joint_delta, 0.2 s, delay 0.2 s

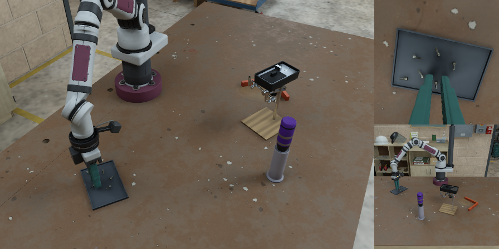R joints 69 51 87 -13 49 36, 165 -432 23, 0 0 -100, 88 -48 0, 12. Camera 682 -855 767, -37 66 -66, 87 49 1

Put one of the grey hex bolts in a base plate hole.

R500514498504486514500
